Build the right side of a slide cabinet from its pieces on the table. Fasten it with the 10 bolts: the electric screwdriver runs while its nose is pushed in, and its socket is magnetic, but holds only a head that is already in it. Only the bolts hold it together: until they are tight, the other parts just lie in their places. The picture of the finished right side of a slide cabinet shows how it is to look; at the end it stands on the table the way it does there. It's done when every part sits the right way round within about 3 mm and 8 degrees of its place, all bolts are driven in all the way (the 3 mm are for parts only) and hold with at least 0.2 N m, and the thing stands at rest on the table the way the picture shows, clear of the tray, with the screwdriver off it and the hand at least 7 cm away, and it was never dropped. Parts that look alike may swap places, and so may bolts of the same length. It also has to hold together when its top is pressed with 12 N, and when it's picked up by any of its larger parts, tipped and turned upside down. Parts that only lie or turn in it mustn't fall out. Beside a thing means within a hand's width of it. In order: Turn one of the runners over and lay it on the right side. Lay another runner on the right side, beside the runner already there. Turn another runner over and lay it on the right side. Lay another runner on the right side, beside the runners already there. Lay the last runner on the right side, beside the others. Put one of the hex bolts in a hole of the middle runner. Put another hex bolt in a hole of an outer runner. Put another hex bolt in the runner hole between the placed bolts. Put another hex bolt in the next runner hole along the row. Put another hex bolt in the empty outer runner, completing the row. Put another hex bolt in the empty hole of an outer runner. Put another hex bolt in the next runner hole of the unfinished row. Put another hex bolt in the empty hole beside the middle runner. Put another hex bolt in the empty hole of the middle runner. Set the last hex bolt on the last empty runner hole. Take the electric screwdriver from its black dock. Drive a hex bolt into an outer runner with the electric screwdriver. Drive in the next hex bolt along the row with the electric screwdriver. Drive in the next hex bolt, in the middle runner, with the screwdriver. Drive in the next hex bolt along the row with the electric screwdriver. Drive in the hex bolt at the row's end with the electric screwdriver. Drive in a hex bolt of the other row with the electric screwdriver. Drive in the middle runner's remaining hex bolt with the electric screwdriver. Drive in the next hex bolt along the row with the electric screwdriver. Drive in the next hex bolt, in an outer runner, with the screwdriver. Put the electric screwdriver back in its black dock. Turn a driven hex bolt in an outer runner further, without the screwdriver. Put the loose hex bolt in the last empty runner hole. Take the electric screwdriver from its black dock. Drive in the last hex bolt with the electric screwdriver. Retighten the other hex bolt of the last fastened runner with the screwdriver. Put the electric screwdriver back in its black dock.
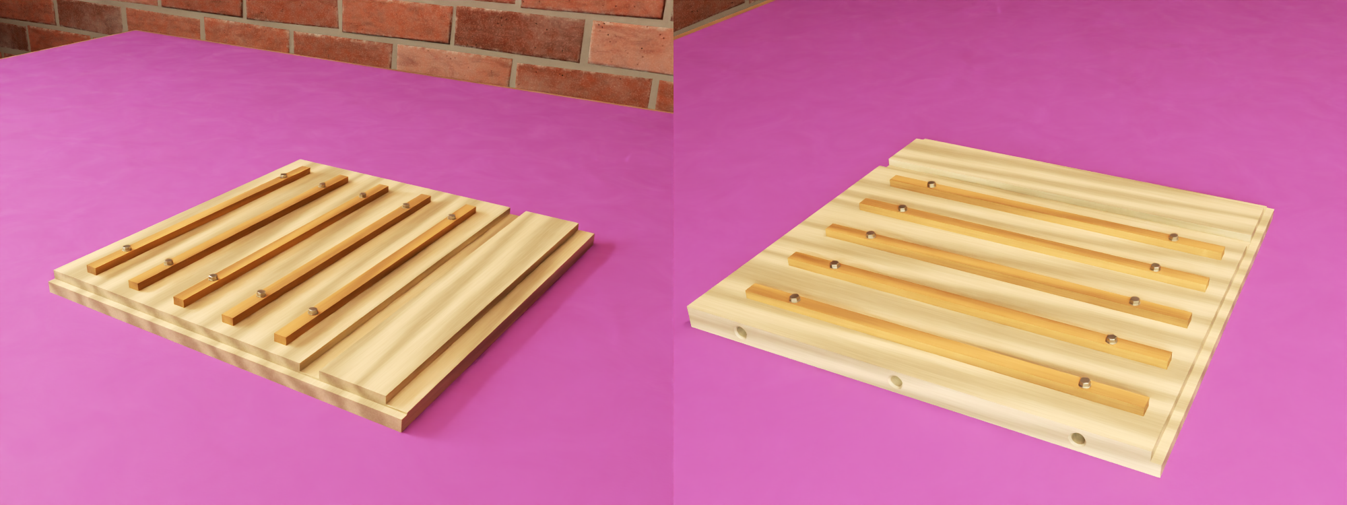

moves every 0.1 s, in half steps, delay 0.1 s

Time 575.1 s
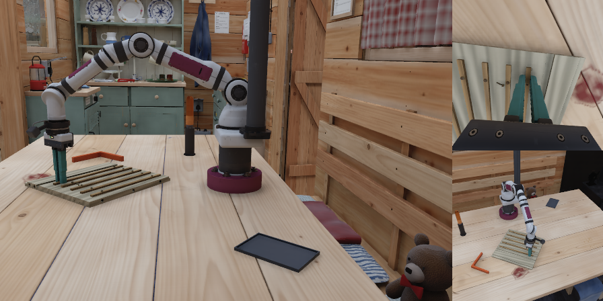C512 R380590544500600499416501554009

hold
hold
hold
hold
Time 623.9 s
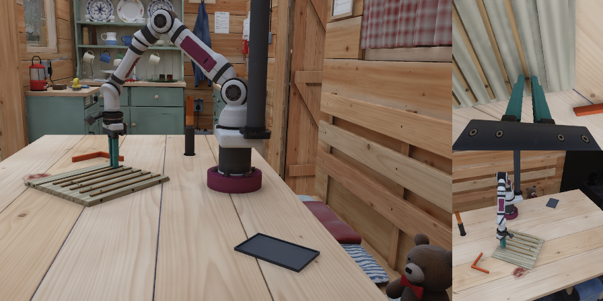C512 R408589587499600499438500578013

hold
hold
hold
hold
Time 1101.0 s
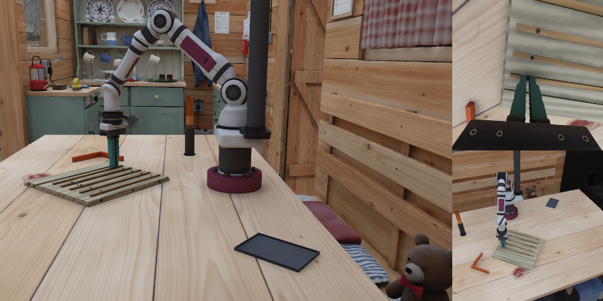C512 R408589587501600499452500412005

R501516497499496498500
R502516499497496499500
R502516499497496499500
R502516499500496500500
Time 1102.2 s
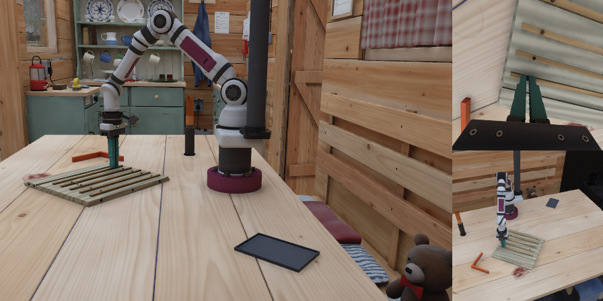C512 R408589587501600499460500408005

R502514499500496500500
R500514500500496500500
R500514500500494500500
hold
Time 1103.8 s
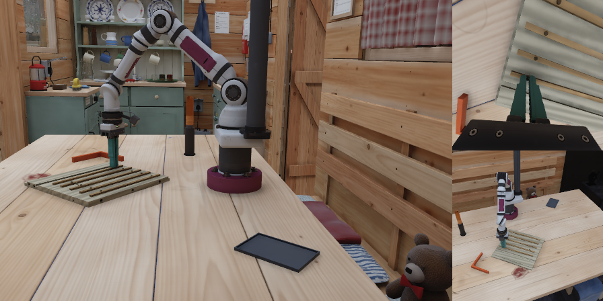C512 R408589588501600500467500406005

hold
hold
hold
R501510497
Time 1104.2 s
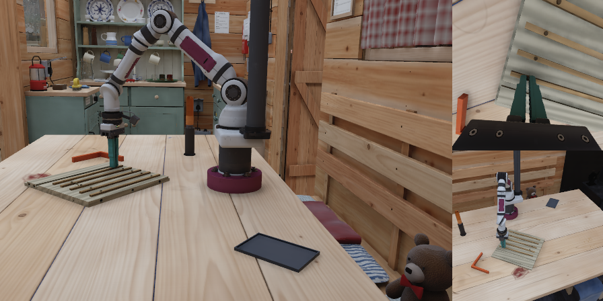C512 R408589588501600500467500406005

R501506497
R502502499
R502498499
R502496499
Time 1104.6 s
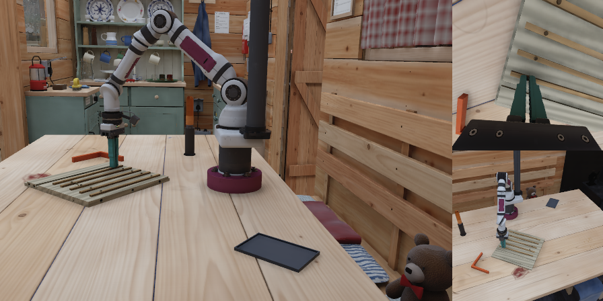C512 R408589588501600499467500406005

R502496499499500498515
R499496498499498498506
R499496498
R500498500500500500500
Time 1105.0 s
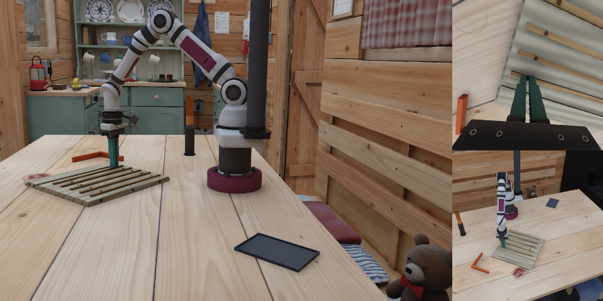C512 R408589587501600499467500406010

hold
R500500500
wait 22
R502500499500520500500
R502500499500556500500
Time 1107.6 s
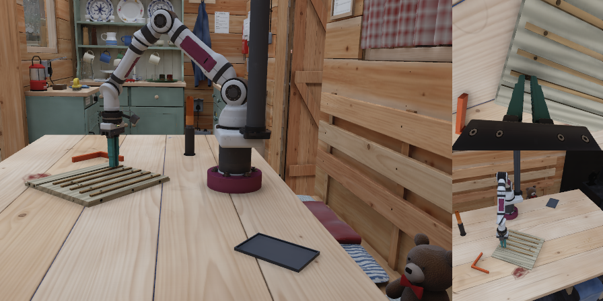C512 R408588587501600499467500406011

R501500502500584500500
R499500503500594500500
R498500501500594500500
R499500498500594500500
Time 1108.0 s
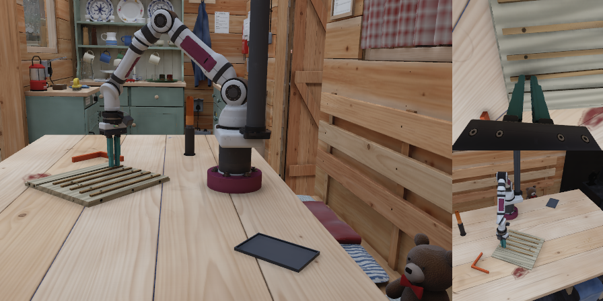C512 R409588587501600499425500434011

R499500498500596500500
R500500500500596500500
R500500500500594500500
R502500499500594500500
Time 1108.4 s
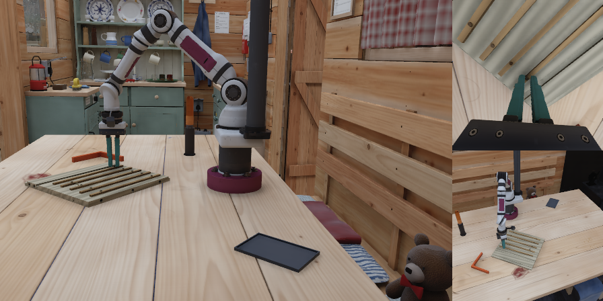C512 R408588587500600499400500497011

R502500499500594500500
R500500500501596502500
R500500500501576502500
R502500499500538500500
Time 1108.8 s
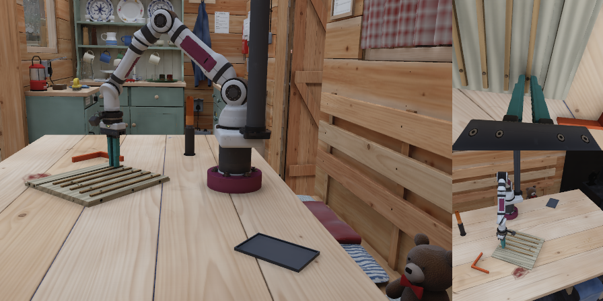C512 R408589587500600499420500560011

hold
R500500500500500500500
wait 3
R500500500500500500489
hold
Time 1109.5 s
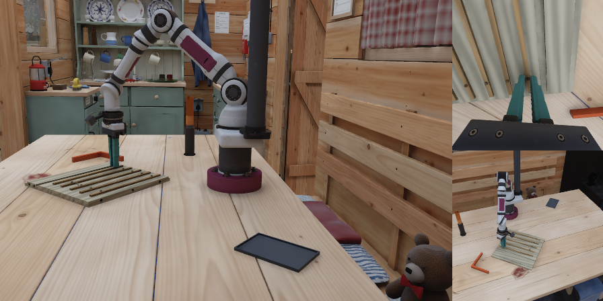C512 R408589587500600500432500573011

hold
hold
hold
hold
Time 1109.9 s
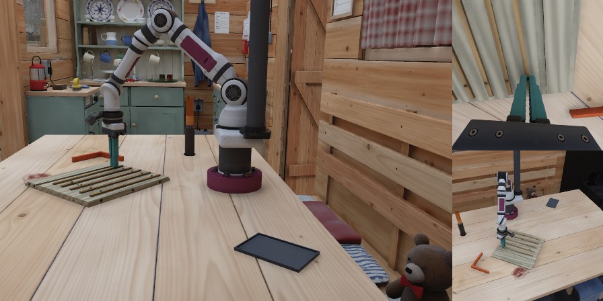C512 R408589587499600500432500573005

hold
hold
hold
hold
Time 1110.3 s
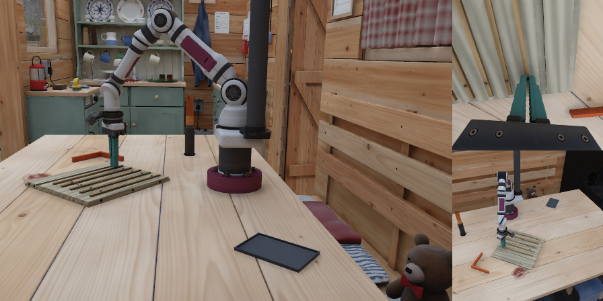C512 R408589587499600500432500573005

R500502500
R500504500500498500500
R500508500500496500500
R500510500500494500500
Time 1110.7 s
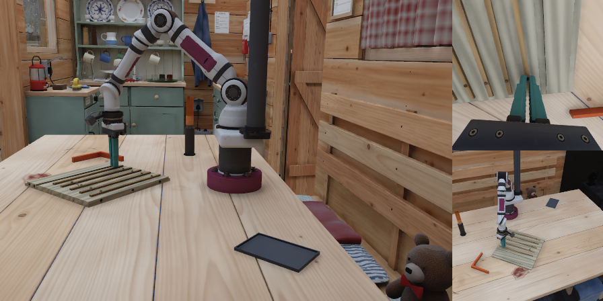C512 R408589587499600500431500573005

R500512500
R500512500500496500500
R501514502500496500500
R501516502500494500500
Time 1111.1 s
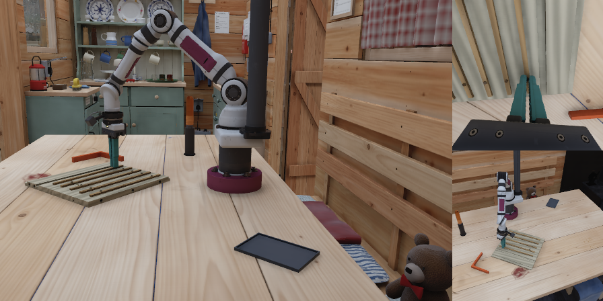C512 R408589587500600500429500571005

R501518502
R500518500500496500500
hold
R500518500500496500500
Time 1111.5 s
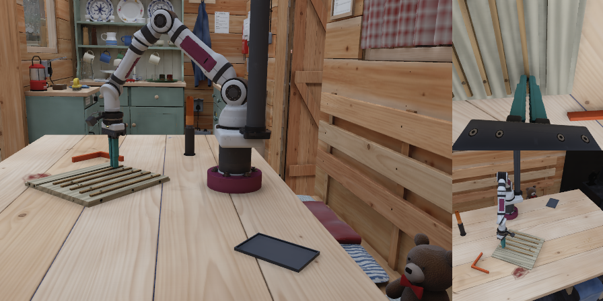C512 R408589587500600499428500569005

hold
hold
R500518500500496500500
hold
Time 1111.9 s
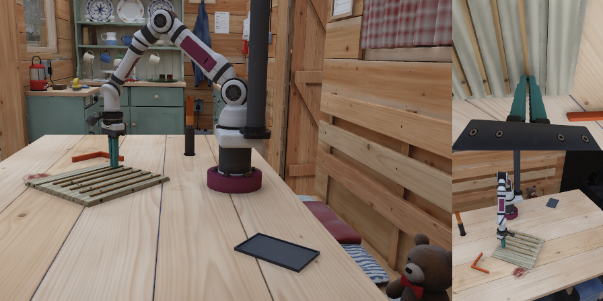C512 R408589587500600499427500568005

hold
R500518500500498500500
R500518500500496500500
hold
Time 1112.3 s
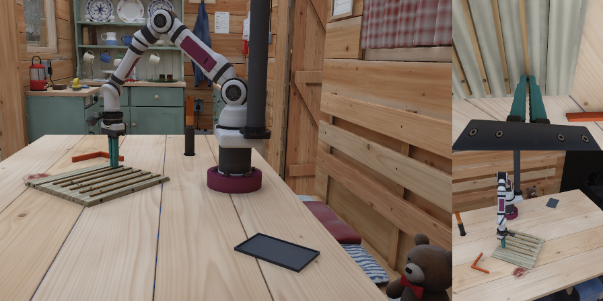C512 R408589587500600499426500567005

hold
R500518500500496500500
hold
hold
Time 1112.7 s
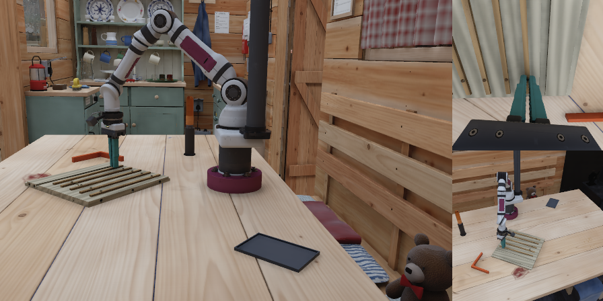C512 R408589587500600499425500566005

R500518500500496500500
hold
hold
R500518500500496500500
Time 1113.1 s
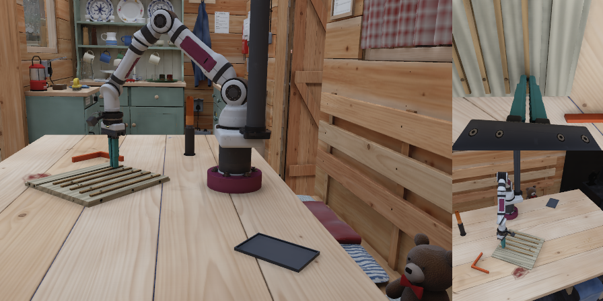C512 R408589587500600499424500565005

hold
hold
R500518500500496500500
hold
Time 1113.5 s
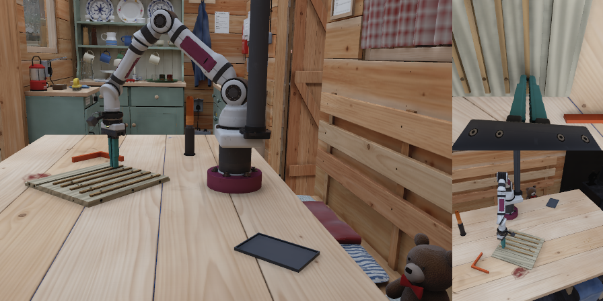C512 R408589587500600499423500564005

hold
R500518500500496500500
hold
hold
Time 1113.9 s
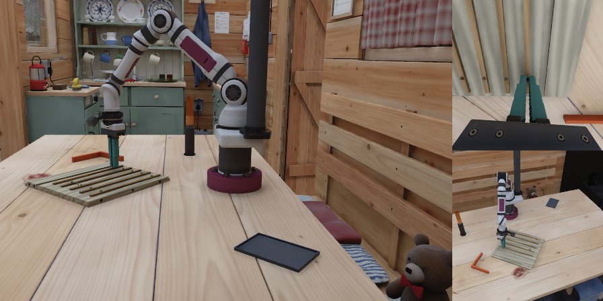C512 R408589587500600499422500563005

R500518500500496500500
hold
hold
R500518500501496502500
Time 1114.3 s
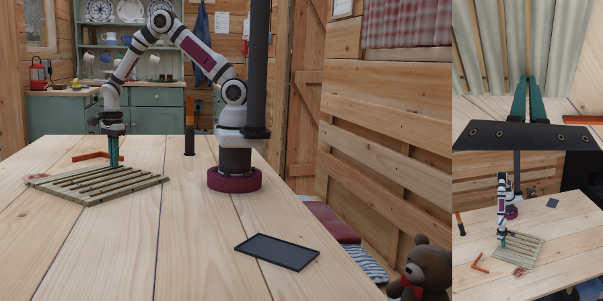C512 R408589587500600499421501562005

hold
R500518500500496500500
hold
R500518500500496500500
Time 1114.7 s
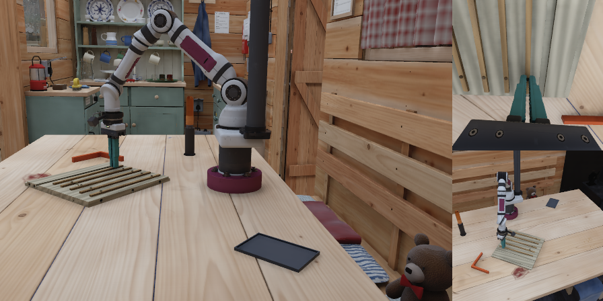C512 R408589587499600499420500560005

hold
R500518500500496500500
hold
R500518500500496500500
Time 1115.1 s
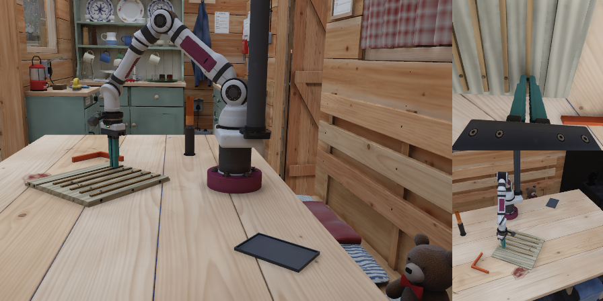C512 R408589587500600499420500559005

hold
R500518500500496500500
hold
R500518500500496500500
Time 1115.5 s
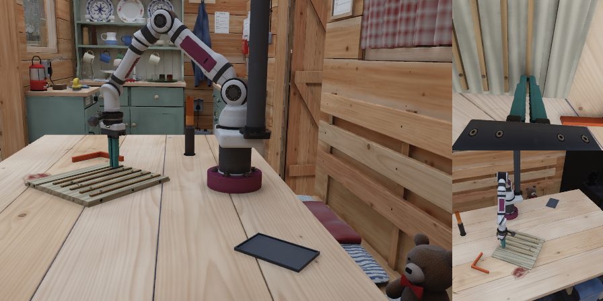C512 R408589587500600499419500558005

hold
R500518500500496500500
hold
R500518500500496500500
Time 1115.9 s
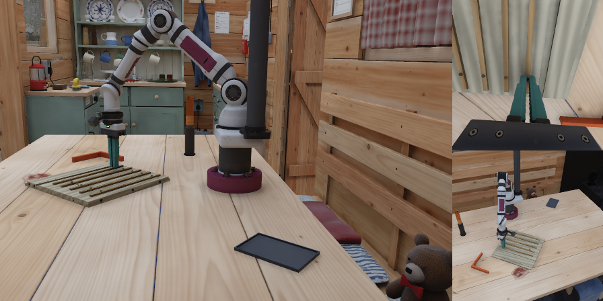C512 R408589587500600499418500557005

hold
R500518500500496500500
hold
R500518500500496500500
